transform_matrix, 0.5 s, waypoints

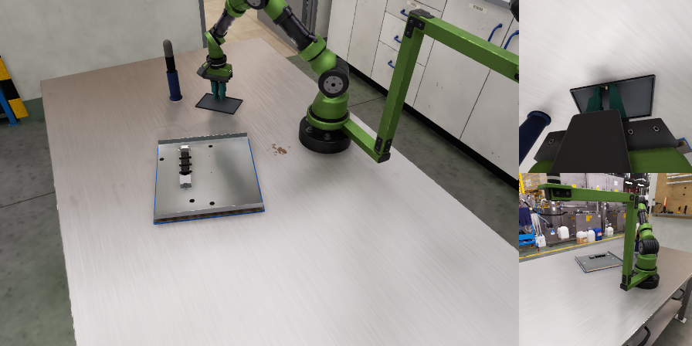R 221 -367 16, 0 0 -100, -70 71 0, 16. Camera 634 802 752, -33 -66 -67, -90 44 0
matrix: -0.713 -0.701 -0.001 0.221 -0.701 0.713 0.004 -0.367 -0.003 0.004 -1.000 0.016; gripper: 0.016

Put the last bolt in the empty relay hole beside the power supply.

matrix: -0.713 -0.701 -0.001 0.222 -0.701 0.713 0.005 -0.365 -0.003 0.004 -1.000 0.017; gripper: 0.009
